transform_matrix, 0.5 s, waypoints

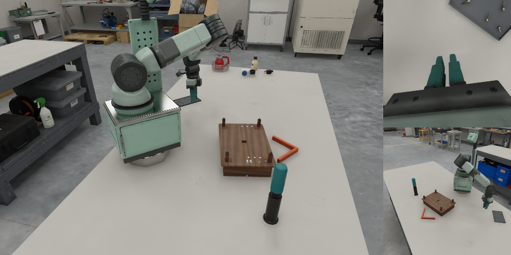R -256 371 79, 3 3 -100, -70 71 0, 13. Camera 920 -245 697, -76 39 -52, 46 89 -2
matrix: -0.709 -0.704 0.027 -0.256 -0.704 0.710 0.032 0.371 -0.042 0.004 -0.999 0.079; gripper: 0.013

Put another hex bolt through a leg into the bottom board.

matrix: -0.557 -0.830 -0.004 -0.404 -0.830 0.557 0.007 0.361 -0.003 0.007 -1.000 0.048
